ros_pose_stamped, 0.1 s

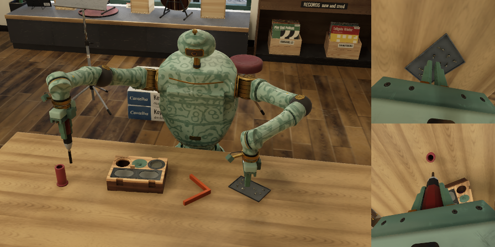R 664 -432 260, 1 0 -100, -99 12 0, 31. L 562 273 38, -1 0 -100, -99 -12 1, 8. Base. Camera 1923 235 1089, -85 -14 -50, -16 99 1
right_pose: {position: {x: 0.6642, y: -0.4322, z: 0.2598}, orientation: {x: -0.664, y: 0.748, z: -0.001, w: 0.003}}
right_gripper: {position: 0.0315}
left_pose: {position: {x: 0.5621, y: 0.2729, z: 0.0382}, orientation: {x: 0.749, y: -0.663, z: -0.001, w: 0.002}}
left_gripper: {position: 0.0078}
base: {forward: 0.0000, left: 0.0000, turn_left: 0.000}

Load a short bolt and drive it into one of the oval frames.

right_pose: {position: {x: 0.6638, y: -0.4320, z: 0.2610}, orientation: {x: -0.664, y: 0.748, z: -0.001, w: 0.003}}
right_gripper: {position: 0.0222}
left_pose: {position: {x: 0.5612, y: 0.2717, z: 0.0315}, orientation: {x: 0.751, y: -0.660, z: -0.001, w: 0.003}}
left_gripper: {position: 0.0089}
base: {forward: 0.0000, left: 0.0003, turn_left: 0.000}
